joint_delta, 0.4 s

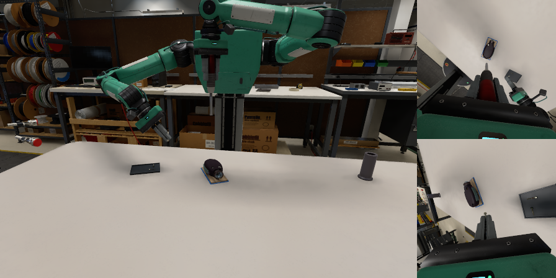R joints 47 60 -63 111 -81 59 27, 506 -196 890, 0 66 -76, 18 -74 -64, 2. L joints 98 16 -81 103 -80 99 -54, 492 -26 1122, 0 0 -100, 61 -79 0, 30. Torso joints 657. Base. Camera 1291 103 1170, -93 -16 -33, -17 99 0

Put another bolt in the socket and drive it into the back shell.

R417471571495614430116498 L501500500500501501500470 B500500500
